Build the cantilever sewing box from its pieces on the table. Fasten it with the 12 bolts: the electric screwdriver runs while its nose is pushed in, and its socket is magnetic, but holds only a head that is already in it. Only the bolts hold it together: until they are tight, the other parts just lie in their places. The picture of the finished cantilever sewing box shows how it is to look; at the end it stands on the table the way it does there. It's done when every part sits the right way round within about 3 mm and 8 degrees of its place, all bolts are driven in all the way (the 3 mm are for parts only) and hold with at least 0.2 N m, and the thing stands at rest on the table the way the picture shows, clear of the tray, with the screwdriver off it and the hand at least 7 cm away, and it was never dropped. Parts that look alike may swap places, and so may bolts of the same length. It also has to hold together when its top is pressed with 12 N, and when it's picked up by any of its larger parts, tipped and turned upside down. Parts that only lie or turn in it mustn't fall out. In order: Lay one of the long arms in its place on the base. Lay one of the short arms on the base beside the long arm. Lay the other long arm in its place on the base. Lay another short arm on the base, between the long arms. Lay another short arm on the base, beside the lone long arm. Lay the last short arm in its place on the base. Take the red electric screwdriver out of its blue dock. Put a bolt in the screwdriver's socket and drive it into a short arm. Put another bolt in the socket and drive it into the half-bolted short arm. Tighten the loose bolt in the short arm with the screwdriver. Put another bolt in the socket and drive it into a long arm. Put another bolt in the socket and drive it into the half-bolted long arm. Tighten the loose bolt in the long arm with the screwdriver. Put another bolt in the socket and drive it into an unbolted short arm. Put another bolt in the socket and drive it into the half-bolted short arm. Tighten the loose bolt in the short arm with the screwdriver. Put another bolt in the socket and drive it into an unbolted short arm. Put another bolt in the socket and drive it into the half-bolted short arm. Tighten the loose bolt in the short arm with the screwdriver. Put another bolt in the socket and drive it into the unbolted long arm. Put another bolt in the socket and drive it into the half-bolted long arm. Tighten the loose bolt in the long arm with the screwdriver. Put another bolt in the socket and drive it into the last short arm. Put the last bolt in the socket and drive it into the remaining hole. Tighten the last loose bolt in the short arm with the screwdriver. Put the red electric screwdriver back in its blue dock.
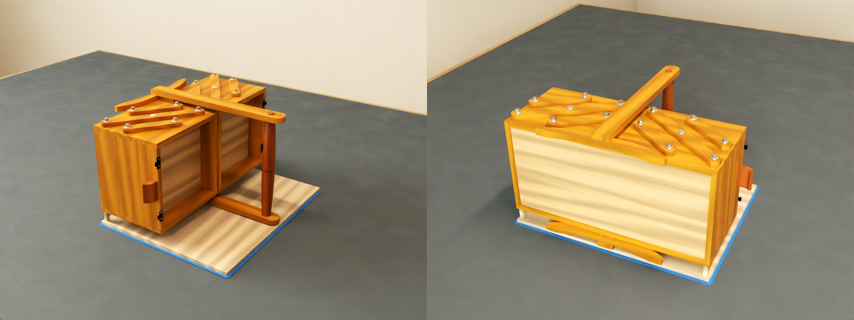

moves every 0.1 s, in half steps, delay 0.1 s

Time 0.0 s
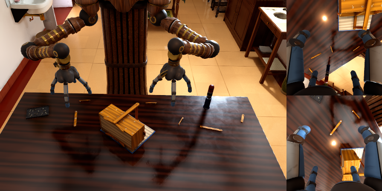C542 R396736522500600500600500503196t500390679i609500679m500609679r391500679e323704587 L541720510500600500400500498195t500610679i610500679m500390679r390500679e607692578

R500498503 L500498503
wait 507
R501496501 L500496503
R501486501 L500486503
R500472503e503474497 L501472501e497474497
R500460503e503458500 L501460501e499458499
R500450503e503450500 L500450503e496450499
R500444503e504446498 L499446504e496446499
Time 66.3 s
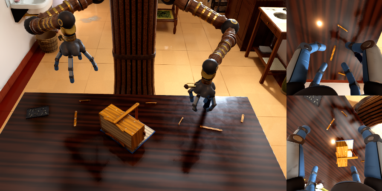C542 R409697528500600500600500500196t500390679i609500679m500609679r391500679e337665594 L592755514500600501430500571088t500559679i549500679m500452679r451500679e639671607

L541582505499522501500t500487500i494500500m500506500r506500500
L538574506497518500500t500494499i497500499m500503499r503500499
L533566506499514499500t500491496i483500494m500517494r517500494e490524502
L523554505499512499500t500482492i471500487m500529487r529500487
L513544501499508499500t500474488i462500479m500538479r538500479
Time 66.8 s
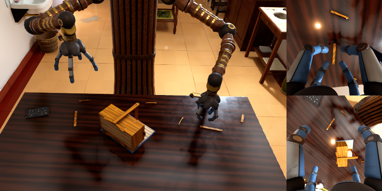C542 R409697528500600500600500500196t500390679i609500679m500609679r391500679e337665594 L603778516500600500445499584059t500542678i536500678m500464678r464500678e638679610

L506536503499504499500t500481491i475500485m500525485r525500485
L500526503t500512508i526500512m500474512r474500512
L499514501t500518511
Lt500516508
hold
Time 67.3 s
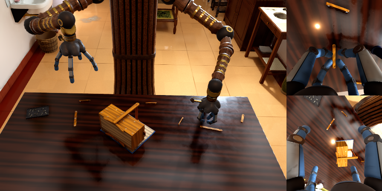C542 R409697528500600500600500500196t500390679i609500679m500609679r391500679e337665594 L605787516500600500449500586043t500533677i528500676m500471676r472500676e636684610

Lt500502501
hold
hold
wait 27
L499508501
L501522501e490508488
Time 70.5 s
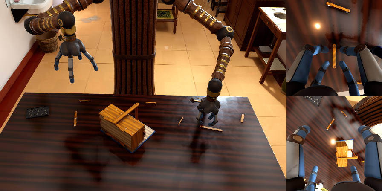C542 R409697528500600500600500500196t500390679i609500679m500609679r391500679e337665594 L605787515500600500449500586058t500539679i539500679m500461679r461500679e636684610

L501536501
L501542501
L500542503
L500536503
L500526503
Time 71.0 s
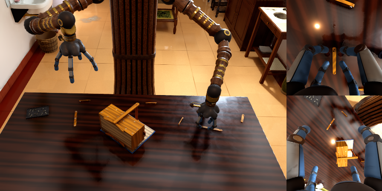C542 R409697528500600500600500500196t500390679i609500679m500609679r391500679e337665594 L605798515500600500449500586058t500539679i539500679m500461679r461500679e633688609

L497518503
L500508503e493500490
L500502503
hold
hold
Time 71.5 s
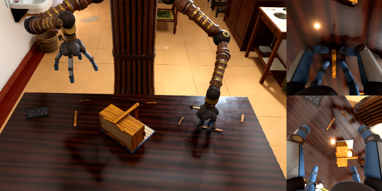C542 R409697528500600500600500500196t500390679i609500679m500609679r391500679e337664594 L605802515500600500449500586058t500539679i539500679m500461679r461500679e631690609

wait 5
L499500501
L499502501
L499502501t500497500i498500500m500502500r502500500
Lt500495500i495500500m500505500r505500500
Lt500494500
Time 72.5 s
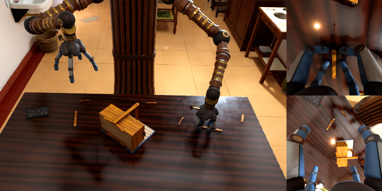C542 R408697528500600500600500500196t500390679i609500679m500609679r391500679e337664594 L605802515500600500449500586056t500538679i538500679m500462679r462500679e631690609

Lt500494500i495500500m500505500r505500500
Lt500494500i495500500m500505500r505500500
Lt500494499i495500500m500505500r505500500
Lt500493499i495500500m500505500r505500500
Lt500494499i495500500m500505500r505500500
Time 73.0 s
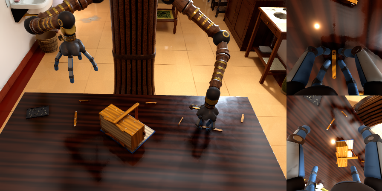C542 R408697528500600500600500500196t500390679i609500679m500609679r391500679e337664594 L605802515500600500449500586040t500530679i530500679m500470679r470500679e631690608

Lt500495500i495500500m500505500r505500500
Lt500495500i494500500m500506500r506500500
Lt500495500i494500500m500506499r506500500
L499502504501500501500t500495500i494500500m500507499r506500500
Lt500495500i494500499m500507499r506500499
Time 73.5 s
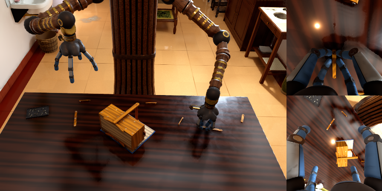C542 R408697528500600500600500500196t500390679i609500679m500609679r391500679e337664594 L605802515500600500449501586026t500521679i523500679m500476679r478500679e631690609

Lt500499500i499500499m500505500r506500499
L500502503t500498499i496501498m500502499r503500499
Lt500495497i492501496m499506496r506499497
Lt500494497i491501496m499507496r506499496
hold
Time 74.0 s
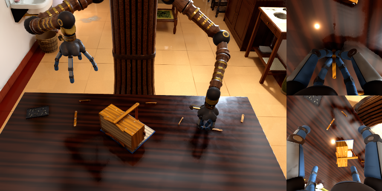C542 R408697528500600500600500500196t500390679i609500679m500609679r391500679e337664594 L605802515500600500449500586018t500518679i519499678m501481678r482501679e631690608

Li495502498m498505498
Li496503498r504498498
Li494502497m499505497r506499497
Lt500496498i492502497m499506497r507499497
hold
Li493502496
Li493502496
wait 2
L500500503
hold
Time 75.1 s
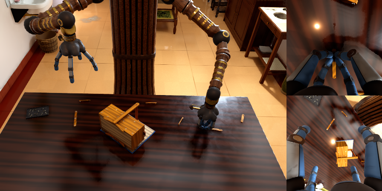C542 R408697528500600500600500500196t500390679i609500679m500609679r391500679e337664594 L605802515500600500449500586012t500515677i516498677m502483677r485502677e631690608

hold
hold
Le342740583
hold
hold
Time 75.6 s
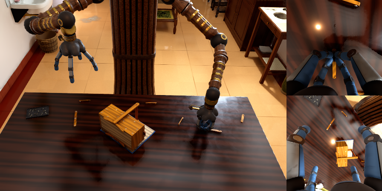C542 R409697528500600500600500500196t500390679i609500679m500609679r391500679e337665594 L602801512498600498452501588012t500515677i516498677m502484677r485503677e628696610

L528506531
hold
hold
hold
hold
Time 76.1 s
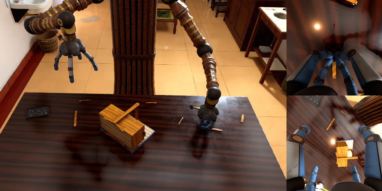C542 R408697528500600500600500500196t500390679i609500679m500609679r391500679e337665594 L605802515499600500449500586011t500514677i515497677m502484677r486503677e611720619

L500502503
hold
hold
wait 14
R511502500500502497500t500506500i494500500m500494500r506500500e503490494 L500490503
R530506495501506493500t500512500i489500500m500489500r511500500e502476489 L499472501
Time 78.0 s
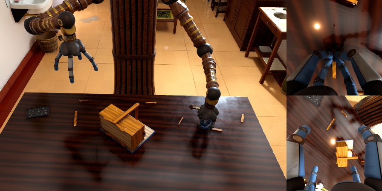C542 R408697528500600500600500500196t500390679i609500679m500609679r391500679e337665594 L605802515500600500449500586011t500514677i515497677m502484677r486503677e611720619

R548510490502510489500t500511500i489500500m500489500r511500500e505466483 L493452502497500506500
R560514485504514484500t500508500i489500500m500489500r511500500e508464477 L483440501498504514500
R573518480505518477500t500505500i489500500m500489500r511500500e512470475 L469430498495508526500
R585522475507524471500t500505500i489500500m500489500r511500500e523506472 L452426499491510536500
R592524474510526468500t500506500i489500500m500489500r511500500 L445426498490512543500
